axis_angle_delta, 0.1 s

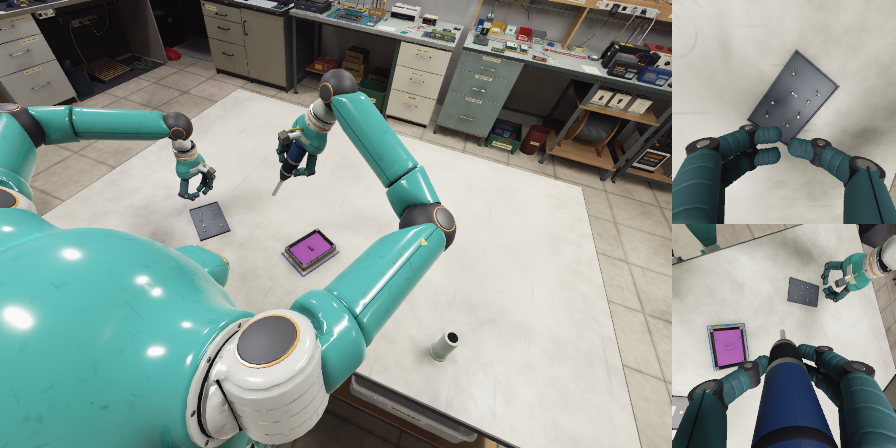R 491 -11 1070, 2 45 -89, 43 80 41, 27, tips 0 -22 144, 12 22 146, -12 22 146. L 463 300 859, 0 0 -100, -100 5 1, 5, tips 0 12 129, 12 -10 130, -12 -10 130. Base. Camera -33 -307 1530, 64 20 -74, 38 -92 8

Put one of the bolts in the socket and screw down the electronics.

right position: 0.0 0.0 0.1; rotation: -0.88 0.04 -0.47 0.1; gripper: 1.2; thumb: 0.0 3.1 -1.5; index: 0.0 -2.6 -1.0; middle: 0.0 -2.5 -1.0
left position: 0.1 -0.3 -0.9; rotation: 0.01 -0.01 1.00 17.5; gripper: 0.5; thumb: 0.0 0.0 0.0; index: 0.0 0.0 0.0; middle: 0.0 0.0 0.0
base: 0.0 0.0 0.0
